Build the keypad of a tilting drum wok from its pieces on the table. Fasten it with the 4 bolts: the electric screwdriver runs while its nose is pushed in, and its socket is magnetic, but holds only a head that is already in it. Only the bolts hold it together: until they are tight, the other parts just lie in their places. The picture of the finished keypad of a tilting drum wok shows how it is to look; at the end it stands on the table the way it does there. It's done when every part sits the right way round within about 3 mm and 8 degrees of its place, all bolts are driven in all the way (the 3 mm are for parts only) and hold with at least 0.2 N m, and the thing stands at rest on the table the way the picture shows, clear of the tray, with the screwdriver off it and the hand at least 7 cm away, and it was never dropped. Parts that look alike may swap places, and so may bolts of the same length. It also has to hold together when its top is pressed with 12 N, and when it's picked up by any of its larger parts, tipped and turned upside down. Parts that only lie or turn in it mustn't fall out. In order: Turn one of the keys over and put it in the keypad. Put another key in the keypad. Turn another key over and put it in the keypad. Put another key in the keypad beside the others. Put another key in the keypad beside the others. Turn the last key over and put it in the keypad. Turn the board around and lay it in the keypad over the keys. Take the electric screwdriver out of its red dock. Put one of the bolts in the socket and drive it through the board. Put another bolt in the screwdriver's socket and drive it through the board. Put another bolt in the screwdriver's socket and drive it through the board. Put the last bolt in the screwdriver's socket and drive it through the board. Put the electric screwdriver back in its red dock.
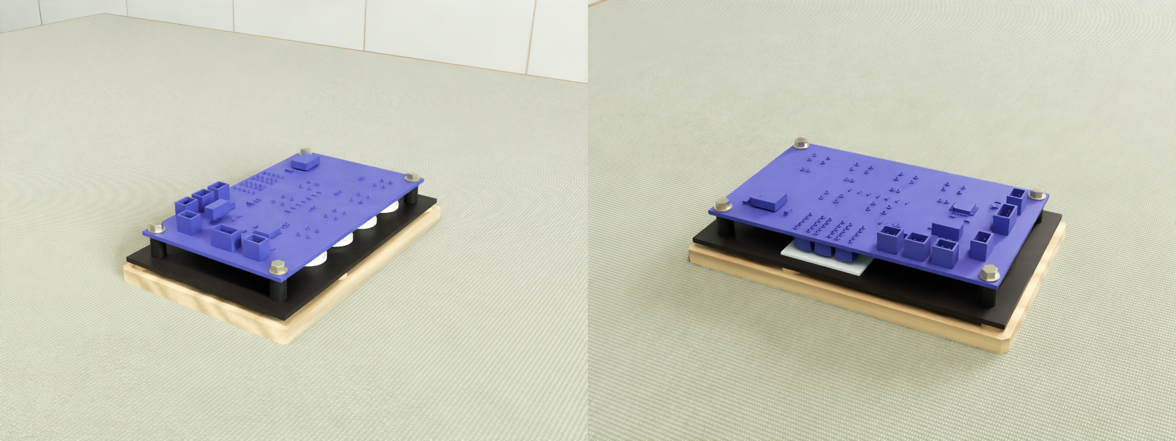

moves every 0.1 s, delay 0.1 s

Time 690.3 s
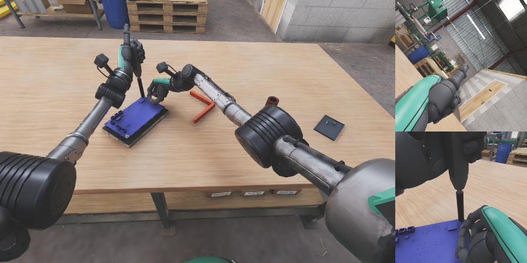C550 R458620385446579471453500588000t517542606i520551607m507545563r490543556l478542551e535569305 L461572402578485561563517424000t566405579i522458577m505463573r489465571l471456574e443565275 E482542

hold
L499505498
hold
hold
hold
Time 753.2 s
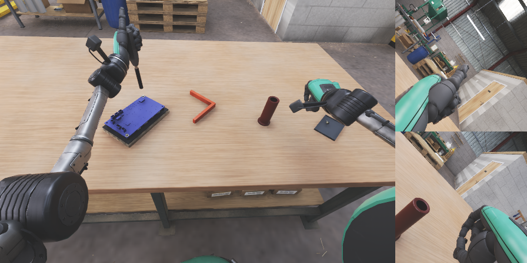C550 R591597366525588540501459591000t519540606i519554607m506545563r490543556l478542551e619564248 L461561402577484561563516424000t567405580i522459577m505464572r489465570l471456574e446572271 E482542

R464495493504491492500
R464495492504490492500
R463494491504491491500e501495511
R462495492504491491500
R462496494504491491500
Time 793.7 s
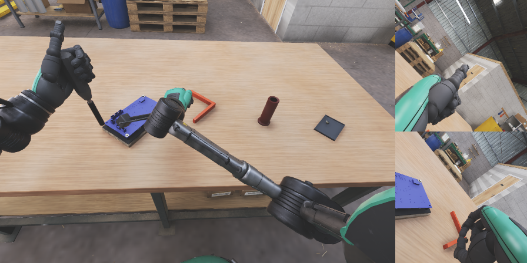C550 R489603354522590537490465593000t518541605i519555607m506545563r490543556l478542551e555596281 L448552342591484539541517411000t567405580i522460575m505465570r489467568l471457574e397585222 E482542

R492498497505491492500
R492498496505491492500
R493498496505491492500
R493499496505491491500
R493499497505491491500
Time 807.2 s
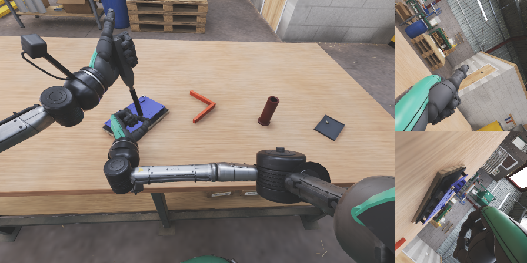C550 R463600347546505589412517544000t518540606i519555607m506545563r490543556l478542551e545586294 L469549357587482546547500412000t567405580i522460575m505466570r489467568l471457574e391561246 E482542

R500499501495500502500
R500498500492501504500
R500498499490502505500
R500498499490502505500e499499501
R500498499491502505500
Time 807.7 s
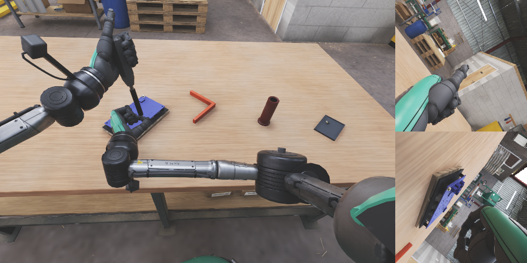C550 R463600347547518587412517544000t518540606i519555607m506545563r490543556l478542551e545586294 L469549357587482546547500412000t567405580i522460575m505466570r489467568l471457574e391562246 E482542

R500498499492502504500
R500499498
R500499498499500500500
R500499499502499499500
R501500499
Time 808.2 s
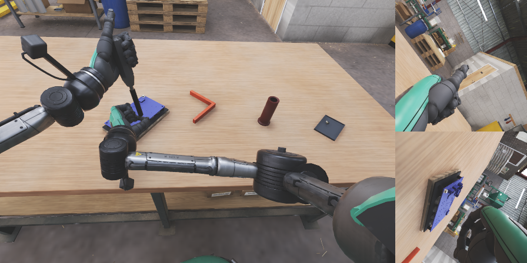C550 R463600347547528584412518544000t518540606i519555607m506545563r490543556l478542551e545586294 L469549357587482546547500412000t567405580i522460575m505466570r489467568l471457574e391562246 E482542

R501500500502500500500
R500500500501500500500
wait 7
R501500499
hold
hold
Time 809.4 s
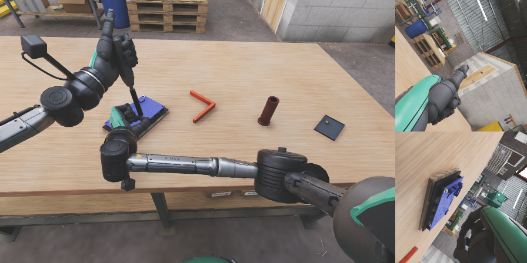C550 R463600347547526585412517544000t518540606i519555607m506545563r490543556l478542551e545586294 L469549357587482546547500412000t567405580i522460575m505466570r489467568l471457574e391562246 E482542

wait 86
Ri503486488
hold
hold
hold
hold
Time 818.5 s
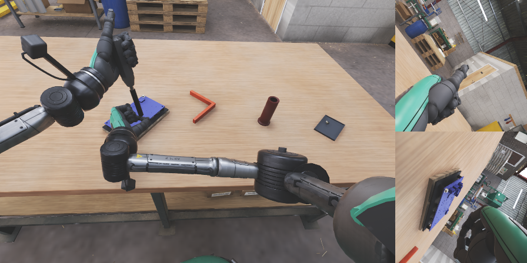C550 R463600347547526585412517544000t518540606i519555607m506545563r490543556l478542551e545586294 L469549357587482547547500412000t567405580i522460575m505466570r489467568l471457574e391562246 E482542

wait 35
Rt501507497i503489491
Rt500502499i501496497
Rt500499500i500501500
Rt500498500
Rt500498500i500502500
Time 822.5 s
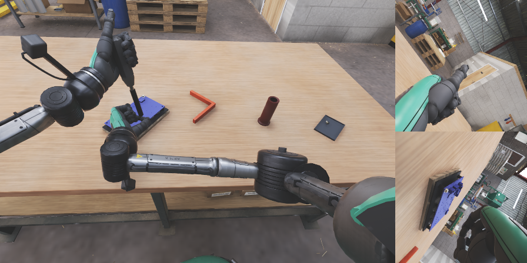C550 R463600347547526585412517544000t518540605i519555607m506545563r490543556l478542551e545586294 L469549357587482547547500412000t567405580i522460575m505466570r489467568l471457574e391562246 E482542

Rt500498500i500502500
hold
Rt500498501i500502501m500499505r500500503l500499502
Rt500497501i499502501m500498507r500499504l501498506
Rm500498508r500498507
Rt500497500i499502500m500500506r500499504l500499502
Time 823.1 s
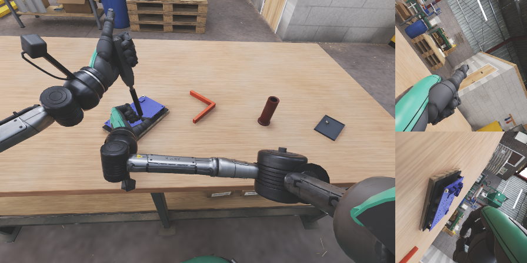C550 R463600347547526585412517544000t518536606i518559608m506543569r490542559l479540555e545586294 L469549357587482546547500412000t567405580i522460575m505466570r489467568l471457574e391561246 E482542

Rr500501503l500500502 L500497500
Ri500501500r500500502 L500494500
R499500498m500501502r500500502 L499489501
R498500496l500500502 L498485502
R496501491m500500501r500499501 L498485502
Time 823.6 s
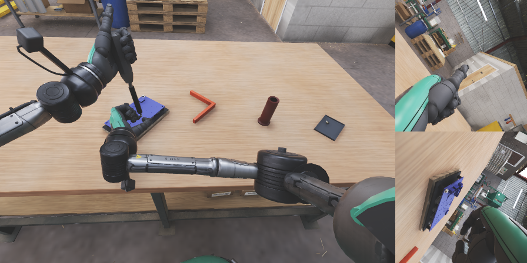C550 R463600346547526585412517544003t518534606i518561608m506544574r490541564l479540558e545586294 L469546357587482547547500412000t567405580i522460575m505466570r489467568l471457574e390560246 E482542

R493501487t500502500i500498500r500499502 L498489502
R490502486499501502500t500503499i500498499r500499501 L494496502500499501500
R488504490498501505500t500506498i501495498m500500497r500500498l500500498 L487503502501499502500
R487506500496502509500t501510495i502491495r500500497 L475511504503499503500
R488506509494502511500t501509495i502491495m500500497r500500497l501500497 L466515506505500504500
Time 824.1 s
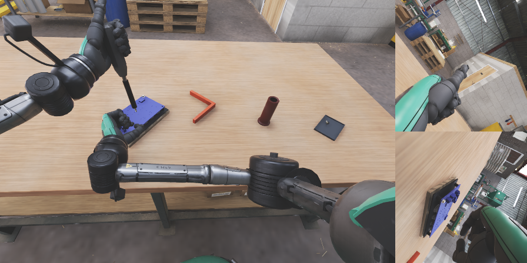C550 R458602341546530584411514544000t518538605i519557606m507543573r490540565l478540558e541587291 L465543359587483547548502412000t567405580i522460575m505466570r489467568l471457574e389557246 E482542

R492504513492502512500t501509495i501491495m500500497r500500497l501501498 L463519507505500505500
R495502513491502512500t501509496i501492497m500500497r500500497l501501498 L463521508505499505500
R496501513489502512500t501510495i501491496m500500497r500500497l500500498 L463522507505498504500
R496501514488502513500t502511494i502490495m500500497r500500497l500500498e500497503 L463524505504498503500
R496501514487502514500t501512493i501489494m500500497l500500498 L470522502504498503500
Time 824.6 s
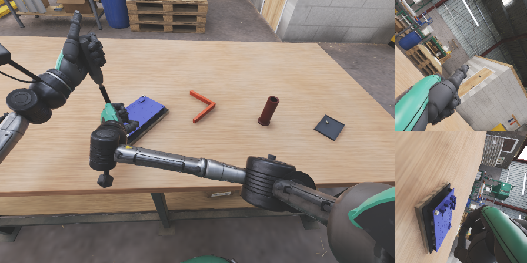C550 R454605347541553574412503547000t518542604i521552605m507544568r490540560l479540555e538588290 L446555362587486547548513413000t567405580i522460575m505466570r489467568l471457574e402583238 E482542

R496501514486502513500m500500497r500501497l500501498 L482521501
R496501512485502513500t502512493i501489494m500500497l500501498 L493518501m500499495
R497500513485502513500m500501498l500501498 L498513501
R498501513485503513500t502513492i501489493m500501498r500501499 L500509500
R498502513485503512500i502488493m500501499 L501505500
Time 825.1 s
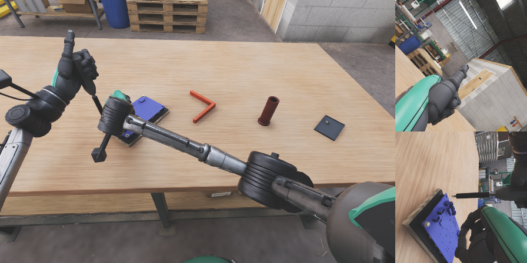C550 R451607354529578555414495551000t517542605i520552606m507544564r490541557l478541552e538587291 L439565363587486547549517415000t567405580i522460575m505466569r489467568l471457574e413592237 E482542

R497502512485503512500r499501499 Li500501497
R497501512486503512500r499501499e498495505
R497501511485503512500t503514492r499502499e503491511
R498502511485503512500
R499502512484502512500t503514491r500501500e502490510 Li500500497
